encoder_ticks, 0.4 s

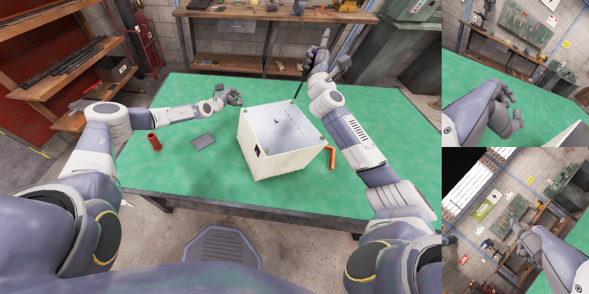R joints 44 63 -68 82 154 20 -14, 723 -197 1157, 71 69 13, 67 -72 18, 0, tips 65 95 80, 22 35 63, 6 31 58, -11 28 52, -28 41 70. L joints 22 78 -107 61 -51 -8 -148, 713 -21 933, 26 -89 -38, -97 -25 -8, 6, tips 18 -32 106, 18 -62 108, 6 -43 74, -10 -40 66, -21 -39 59. Torso joints 531. Base. Camera 107 8 1382, 57 7 -82, 13 -99 0
2554,2764,1271,2982,3804,2280,1890,0,65,95,80,22,35,63,6,31,58,-11,28,52,-28,41,70,2302,2937,832,2740,1470,1960,362,6,18,-32,106,18,-62,108,6,-43,74,-10,-40,66,-21,-39,59,531,0,0,2048

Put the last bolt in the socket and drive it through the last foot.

2559,2759,1263,2998,3806,2292,1885,0,65,96,79,22,36,61,6,33,58,-11,29,51,-28,41,68,2302,2937,831,2741,1470,1959,362,6,17,-32,107,17,-62,108,6,-43,74,-10,-40,66,-21,-39,59,531,0,0,2048
